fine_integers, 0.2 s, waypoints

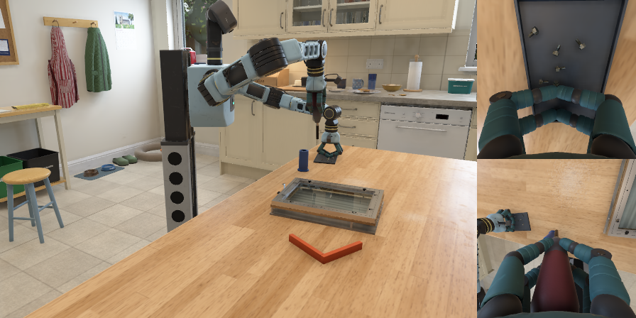R 445 -124 277, 12 22 -97, -36 -90 -25, 7, tips 19 -11 129, 19 12 129, -19 10 128, -19 -11 129. L 570 178 -6, 0 1 -100, -95 32 0, 0, tips 19 5 108, 19 -5 108, -19 -6 108, -19 6 108. Base. Camera 198 -1501 485, -4 96 -28, 100 3 -1
44487,-12434,27716,-28431,5558,-1039,682,1890,-1125,12924,1857,1177,12869,-1857,1037,12839,-1857,-1126,12939,57027,17820,-560,-18295,25461,34,0,1864,505,10787,1857,-495,10780,-1857,-584,10829,-1857,571,10829,0,0,0

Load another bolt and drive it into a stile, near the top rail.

44473,-12429,27820,-28429,5558,-1044,0,1691,-65,12424,2157,-922,11770,-1557,-463,12139,-1557,873,11842,56996,17784,-591,-18291,25462,44,0,1865,319,10702,1857,-96,10568,-1857,-78,10519,-1857,64,10518,-2,2,-3
